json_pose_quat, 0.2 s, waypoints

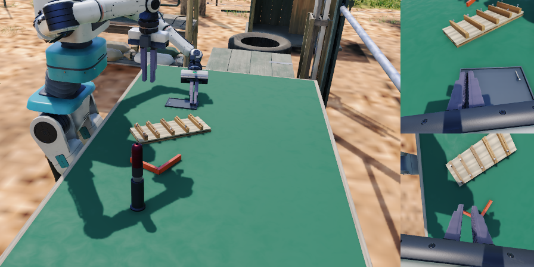R 400 -259 1047, 0 1 -100, 99 -11 0, 18. L 510 165 780, 10 -80 -59, -99 -12 0, 6. Base. Camera 729 -1654 1598, -9 88 -47, 99 13 6
{"right": {"position": [0.400, -0.259, 1.047], "rotation": [0.002, -0.745, -0.667, -0.003], "gripper": 0.018}, "left": {"position": [0.510, 0.165, 0.780], "rotation": [0.301, 0.667, -0.589, 0.341], "gripper": 0.006}, "base": [0.000, 0.000, 0.000]}

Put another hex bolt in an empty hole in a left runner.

{"left": {"position": [0.509, 0.166, 0.786], "rotation": [0.300, 0.663, -0.600, 0.330], "gripper": 0.000}}
